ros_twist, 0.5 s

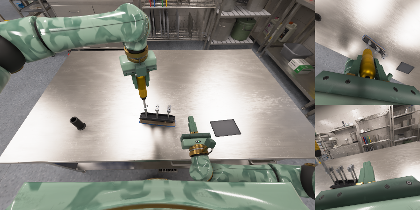R 378 -146 946, 100 5 0, 5 -100 0, 0. L 463 62 1078, 1 0 -100, 29 -96 0, 33. Base. Head 0 55. Camera 117 0 1428, 57 0 -82, 0 -100 0

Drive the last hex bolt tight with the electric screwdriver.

right_twist: {linear: {x: 0.000, y: 0.000, z: 0.000}, angular: {x: 0.00, y: 0.00, z: 0.00}}
right_gripper: {position: 0.000}
left_twist: {linear: {x: 0.000, y: 0.000, z: -0.001}, angular: {x: 0.00, y: 0.00, z: 0.00}}
left_gripper: {position: 0.024}
cmd_vel: {linear: {x: 0.000, y: 0.000}, angular: {z: 0.000}}
head: {pan: 0.00, tilt: 0.00}
